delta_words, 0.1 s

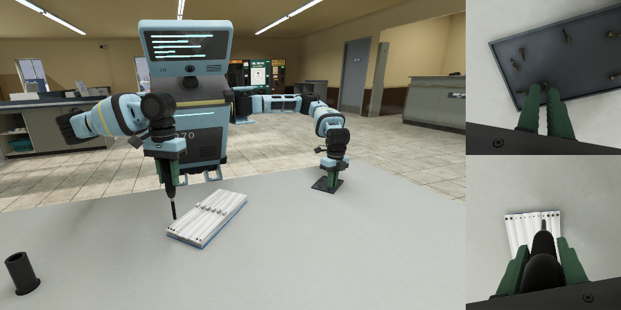R -195 270 594, 0 100 -2, -93 0 36, 34. L 405 450 880, -1 100 -1, 93 1 37, 10. Base. Camera 474, -1 32 95, 100 4 0

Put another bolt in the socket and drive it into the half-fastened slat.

R up 1 close 34 L right 1 down 1 near 1 ccw 3 open 4
